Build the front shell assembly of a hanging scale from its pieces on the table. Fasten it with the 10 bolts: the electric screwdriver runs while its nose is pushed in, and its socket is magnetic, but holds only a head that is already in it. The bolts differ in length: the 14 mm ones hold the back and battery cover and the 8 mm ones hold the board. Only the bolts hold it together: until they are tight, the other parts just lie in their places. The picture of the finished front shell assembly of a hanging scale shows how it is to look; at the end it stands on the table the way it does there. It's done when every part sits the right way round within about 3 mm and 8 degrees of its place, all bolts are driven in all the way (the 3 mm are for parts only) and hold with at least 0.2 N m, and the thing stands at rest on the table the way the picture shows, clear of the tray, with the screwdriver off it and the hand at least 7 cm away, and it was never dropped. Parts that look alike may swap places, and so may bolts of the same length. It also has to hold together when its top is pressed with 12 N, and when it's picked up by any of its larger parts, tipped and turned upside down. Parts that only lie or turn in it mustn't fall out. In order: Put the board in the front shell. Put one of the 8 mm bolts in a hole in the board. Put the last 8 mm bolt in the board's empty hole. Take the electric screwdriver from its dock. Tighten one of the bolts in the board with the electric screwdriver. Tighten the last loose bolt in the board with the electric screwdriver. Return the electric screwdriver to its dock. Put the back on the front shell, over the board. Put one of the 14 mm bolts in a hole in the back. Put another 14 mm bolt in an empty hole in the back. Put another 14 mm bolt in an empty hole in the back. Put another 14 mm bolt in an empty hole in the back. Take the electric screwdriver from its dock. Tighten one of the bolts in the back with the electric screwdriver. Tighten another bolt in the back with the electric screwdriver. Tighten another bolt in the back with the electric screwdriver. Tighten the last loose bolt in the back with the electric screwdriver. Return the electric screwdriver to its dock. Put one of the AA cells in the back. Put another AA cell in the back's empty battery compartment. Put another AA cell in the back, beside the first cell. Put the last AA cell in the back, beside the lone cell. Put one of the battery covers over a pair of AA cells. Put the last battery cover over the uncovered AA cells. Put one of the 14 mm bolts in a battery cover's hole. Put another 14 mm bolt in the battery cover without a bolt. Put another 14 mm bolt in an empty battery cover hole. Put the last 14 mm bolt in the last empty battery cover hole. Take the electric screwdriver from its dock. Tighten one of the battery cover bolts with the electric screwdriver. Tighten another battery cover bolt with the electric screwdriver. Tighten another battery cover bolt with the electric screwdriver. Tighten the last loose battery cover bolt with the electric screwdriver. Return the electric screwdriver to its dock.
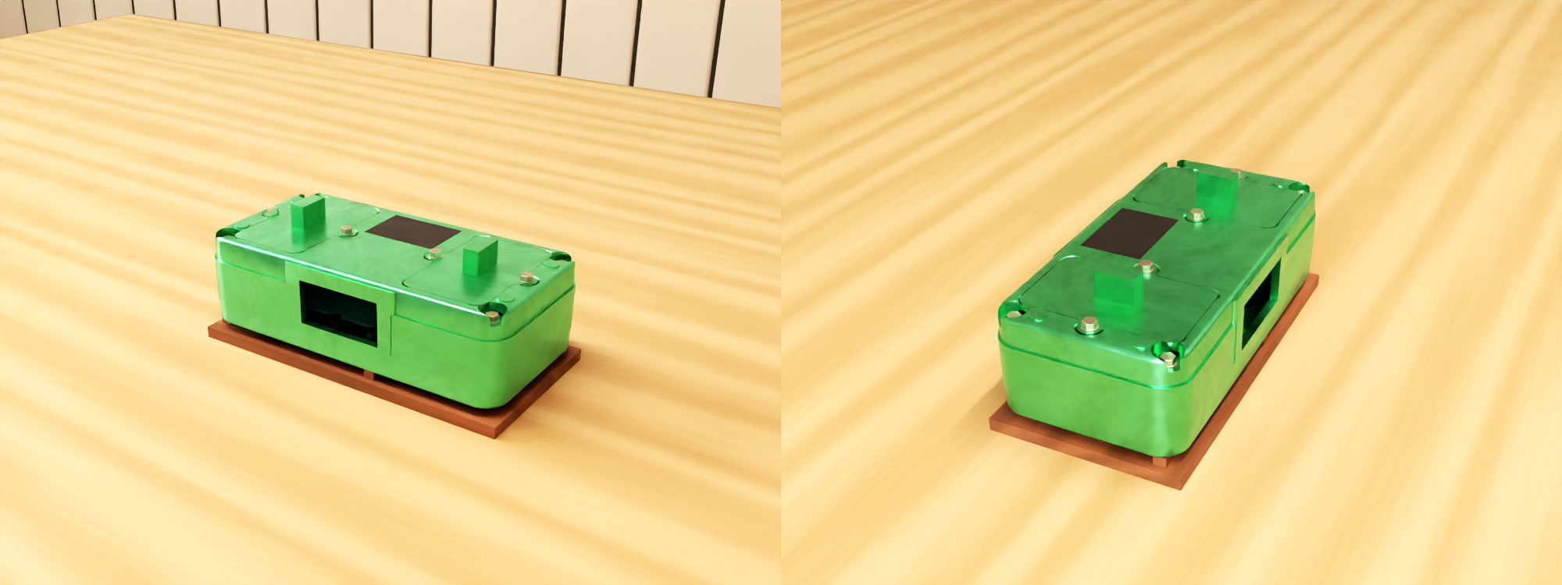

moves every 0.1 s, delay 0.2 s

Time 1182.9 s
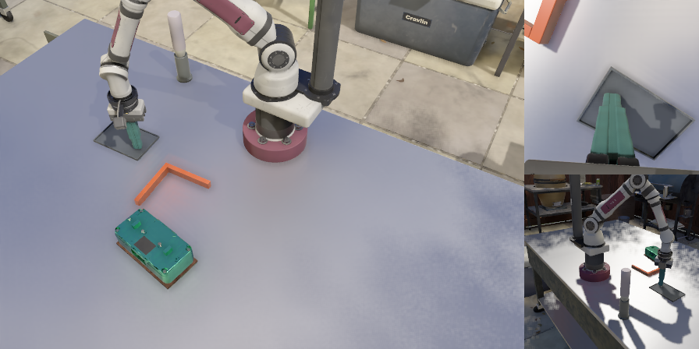C552 R414736464500600500400500502000

R499491504
R499489507
R499489509
R500491508
R500494505
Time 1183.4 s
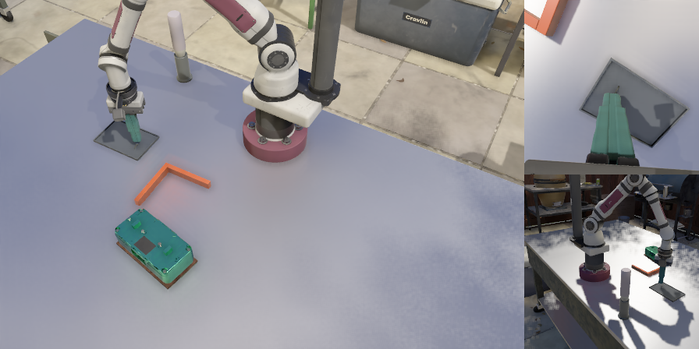C552 R413731467500600500400500501000

hold
hold
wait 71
R500499500
R500497500
R500492500502501500500
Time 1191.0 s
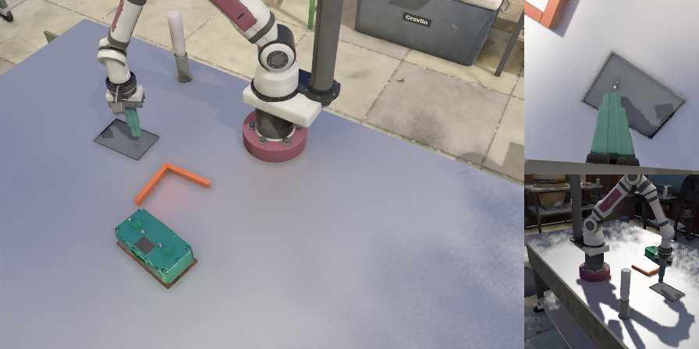C552 R413730468500600500400500501000

R500486500504501500500
R500479499509501499500
R500473499516502498500
R500467501522504498500
R500460502526506500500
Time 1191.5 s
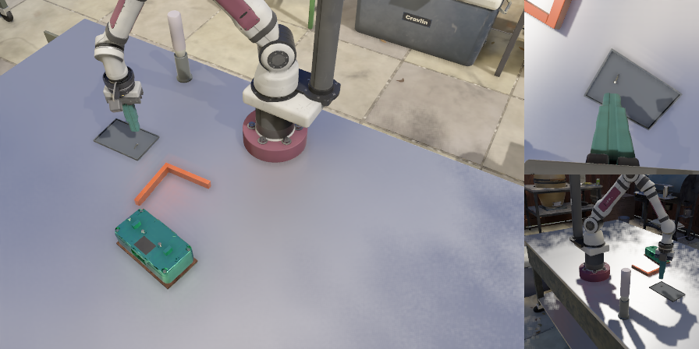C552 R414722467501600510400501503000

R500455502524507502510
R500450502519508504500
R501454504511509506500
R502463507502509508500
R503484508493508510500
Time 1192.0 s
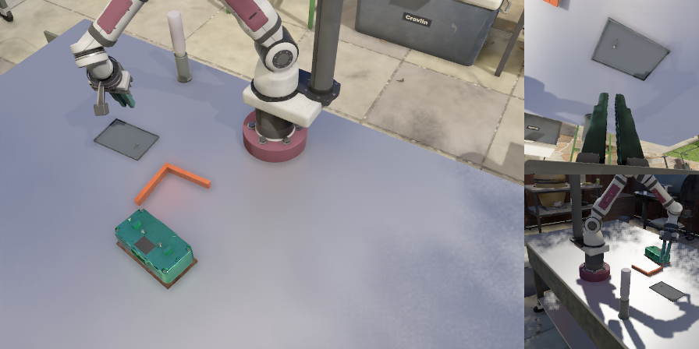C552 R414699468501589546401493515010

R503513506485506510500
R502530504480504509500
R501529502478502508500
R501521500478501508500
R501515500480501507500
